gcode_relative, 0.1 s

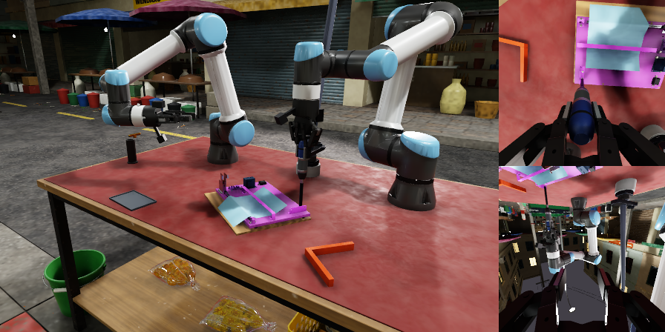R 423 -270 274, -49 87 0, -87 -49 0, 48. L 384 164 216, 1 0 -100, -46 -89 -1, 29. Camera 1262 600 482, -77 -55 -31, -58 81 0

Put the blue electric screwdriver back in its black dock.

T2 G91 G1 X-0.5 Y0.5 Z5.6 A0.0 B0.0 C0.0 S0.0
